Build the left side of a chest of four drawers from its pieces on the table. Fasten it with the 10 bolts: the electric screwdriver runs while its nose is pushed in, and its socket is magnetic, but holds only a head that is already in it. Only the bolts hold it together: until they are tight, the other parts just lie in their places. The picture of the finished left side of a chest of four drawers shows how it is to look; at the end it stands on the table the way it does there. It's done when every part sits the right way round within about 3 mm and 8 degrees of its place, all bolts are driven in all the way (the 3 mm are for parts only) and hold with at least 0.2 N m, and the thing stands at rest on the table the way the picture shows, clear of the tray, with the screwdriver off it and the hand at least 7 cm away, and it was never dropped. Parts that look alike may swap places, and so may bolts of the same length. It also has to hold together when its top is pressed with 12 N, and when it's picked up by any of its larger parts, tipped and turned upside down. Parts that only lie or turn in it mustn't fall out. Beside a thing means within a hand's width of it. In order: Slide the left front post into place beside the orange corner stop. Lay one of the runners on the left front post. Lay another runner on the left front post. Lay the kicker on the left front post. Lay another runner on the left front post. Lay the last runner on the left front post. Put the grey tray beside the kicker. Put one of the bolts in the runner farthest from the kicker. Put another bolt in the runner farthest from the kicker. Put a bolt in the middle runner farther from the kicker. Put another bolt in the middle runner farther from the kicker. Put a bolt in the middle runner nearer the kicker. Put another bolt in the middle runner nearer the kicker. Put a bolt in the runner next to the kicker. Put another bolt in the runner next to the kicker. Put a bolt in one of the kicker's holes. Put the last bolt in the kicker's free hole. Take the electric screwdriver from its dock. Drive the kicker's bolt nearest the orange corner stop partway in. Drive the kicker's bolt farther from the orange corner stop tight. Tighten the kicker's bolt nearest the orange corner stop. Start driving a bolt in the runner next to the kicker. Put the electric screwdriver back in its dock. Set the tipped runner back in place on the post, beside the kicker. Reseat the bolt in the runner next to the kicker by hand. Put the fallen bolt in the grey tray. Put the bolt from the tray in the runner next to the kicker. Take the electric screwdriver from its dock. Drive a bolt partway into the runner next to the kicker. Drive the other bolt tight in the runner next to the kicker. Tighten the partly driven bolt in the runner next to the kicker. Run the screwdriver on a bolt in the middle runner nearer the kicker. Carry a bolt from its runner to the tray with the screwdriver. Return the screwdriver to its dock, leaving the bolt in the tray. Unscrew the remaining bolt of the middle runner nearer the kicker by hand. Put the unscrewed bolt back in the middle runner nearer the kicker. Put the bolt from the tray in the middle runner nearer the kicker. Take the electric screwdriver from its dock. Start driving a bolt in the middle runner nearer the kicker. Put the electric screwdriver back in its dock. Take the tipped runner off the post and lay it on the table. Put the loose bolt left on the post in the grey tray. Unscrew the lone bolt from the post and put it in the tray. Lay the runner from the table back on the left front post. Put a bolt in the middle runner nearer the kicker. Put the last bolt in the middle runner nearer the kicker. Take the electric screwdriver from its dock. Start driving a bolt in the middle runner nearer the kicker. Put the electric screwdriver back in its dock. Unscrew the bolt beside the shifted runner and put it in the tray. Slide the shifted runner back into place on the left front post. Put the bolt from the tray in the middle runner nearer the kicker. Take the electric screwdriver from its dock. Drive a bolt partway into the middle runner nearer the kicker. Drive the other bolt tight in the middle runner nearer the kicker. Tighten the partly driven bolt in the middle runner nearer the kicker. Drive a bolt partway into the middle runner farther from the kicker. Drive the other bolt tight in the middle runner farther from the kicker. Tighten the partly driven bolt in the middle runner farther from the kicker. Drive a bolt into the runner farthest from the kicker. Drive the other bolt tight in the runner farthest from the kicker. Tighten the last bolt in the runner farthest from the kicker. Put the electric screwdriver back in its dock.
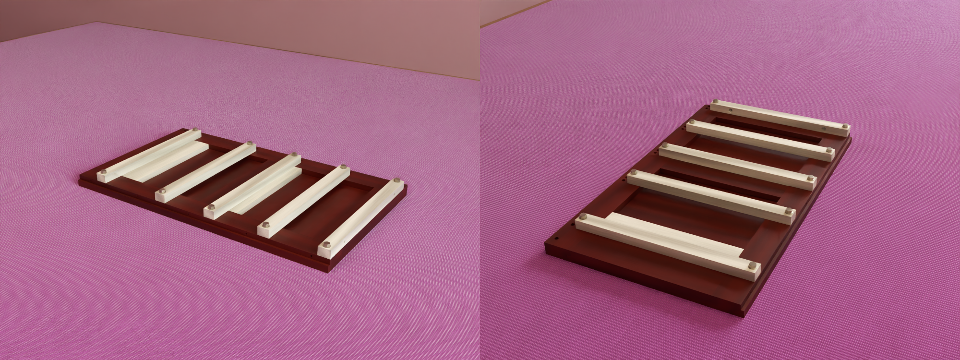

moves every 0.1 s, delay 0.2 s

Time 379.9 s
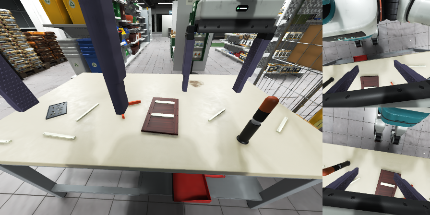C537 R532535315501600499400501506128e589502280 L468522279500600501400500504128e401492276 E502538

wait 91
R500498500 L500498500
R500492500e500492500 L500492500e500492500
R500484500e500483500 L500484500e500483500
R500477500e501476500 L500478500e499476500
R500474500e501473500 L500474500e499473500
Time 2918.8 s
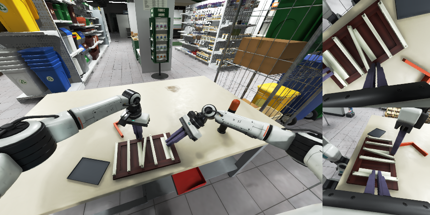C538 R507626334427566480475501597009e606571293 L468626344501600501402501519006e426549283 E484538

L500500500500498500500
L500500500500481500500
L500500500500462500500
L500500500499452500500
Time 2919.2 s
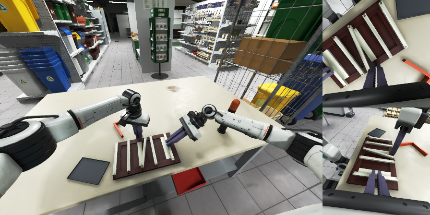C538 R507626334427566480475501597009e606571293 L468626344501600501401501514006e426549283 E484538

L500500500499450500500
L500500500500450500500
L500500500500450500500
L500500500500450500500
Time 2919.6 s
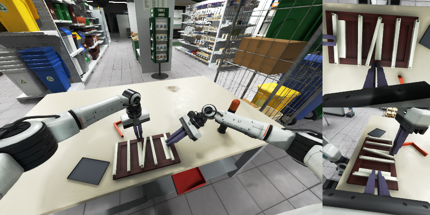C538 R507626334427566480475501597009e606571293 L469626345500600501416500446006e427550283 E484538

L500500500500450500500
L500499500500450500500
L500499500500450500500
L500499500500450500500
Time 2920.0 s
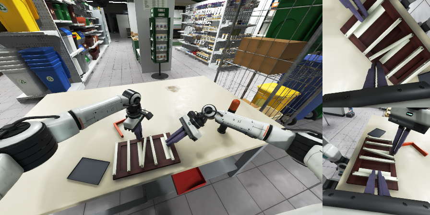C538 R507626334427566480475501597009e606571293 L469626346499600500476500403006e427550283 E484538

L500499500500450500500
L500499500500450500500e500505499
L500500500500450500500
L500500500500450500500
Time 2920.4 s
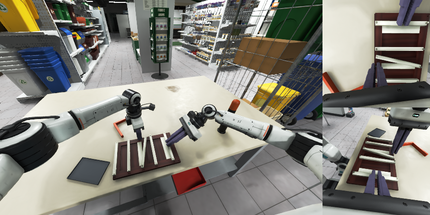C538 R507626334427566480475501597009e606571293 L469626347499600499549500413006e427550283 E484538

L500500500500450500500
L500500500500450500500
L500499500500451500500
L500499500500451500500
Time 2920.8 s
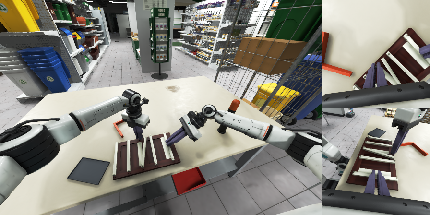C538 R507626334427566480475501597009e606571293 L467626347500600499595500470006e427552283 E484538

L500499500500450500500
L500499500500450500500
L500499500500450500500
L500500500500450500500
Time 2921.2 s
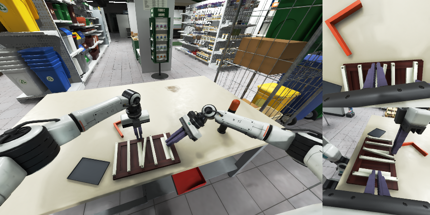C538 R507626334427566480475501597009e606571293 L466626346501600499590500543006e426553283 E484538

L500500501500450500500
L500500501500450500500
L500499500500450500500
L500499500500450500500
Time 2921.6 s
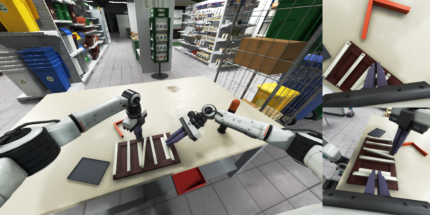C538 R507626334427566480475501597009e606571293 L466626345502600499536500593006e426554283 E484538

L500499501500452500500
L500499501500469500500
L500498500500488500500
hold
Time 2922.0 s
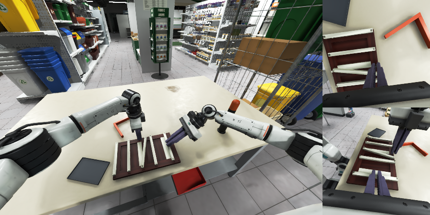C538 R507626334427566480475501597009e606571293 L466626344502600500467500594006e426554282 E484538

L500498500
hold
hold
hold
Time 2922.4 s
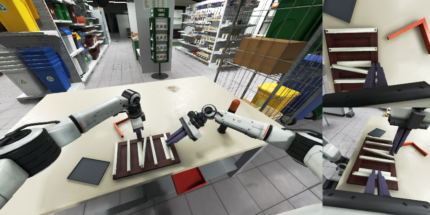C538 R507626334427566480475501597009e606571293 L466626344502600500462500593006e426554282 E484538

hold
hold
hold
hold
hold
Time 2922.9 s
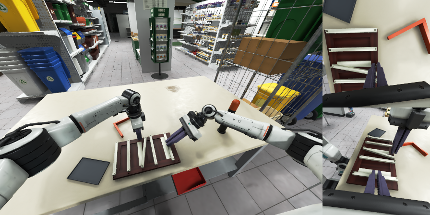C538 R507626334427566480475501597009e606571293 L466626344502600500462500593006e426554282 E484538

hold
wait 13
L500500500
L500501500500500500514
L500501500500500500508
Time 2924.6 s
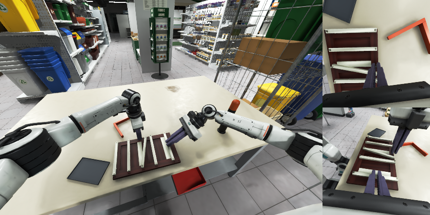C538 R507626334427566480475501597009e606571293 L466626344502600500462500593006e426554282 E484538

hold
hold
hold
hold
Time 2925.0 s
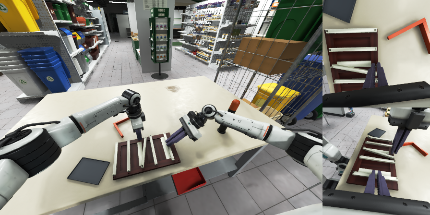C538 R507626334427566481475501597009e606571293 L466626344502600500462500593014e426555282 E484538

L500500500500506501500
L500500500500525501500
L500500501500543500500
L500500501500549500500
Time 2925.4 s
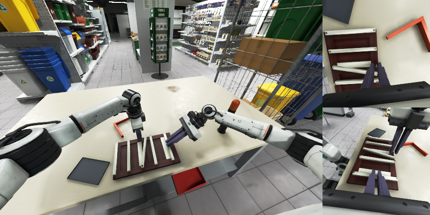C538 R507626334427566480475501597009e606571293 L466626344501600500470500596014e427554282 E484538

L500500500500550500500
L500500500500550500500
L500500501500550500500
L500500501500550500500
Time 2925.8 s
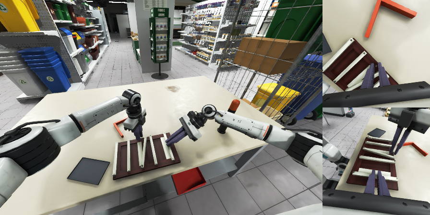C538 R507626334427566480475501597009e606571293 L466626345501600499542500591014e426553283 E484538

L500500500500550500500
L500500500500550500500
L500500500500550500500
L500500500500550500500
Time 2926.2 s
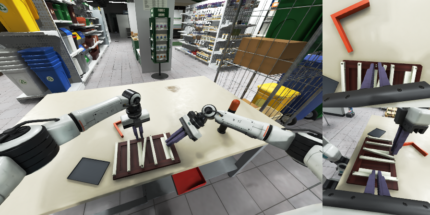C538 R507626334427566480475501597009e606571293 L466626347500600499593500537014e426552283 E484538

L500500500500550500500
L500500500500550500500
L500501501500550500500
L500500501500550500500
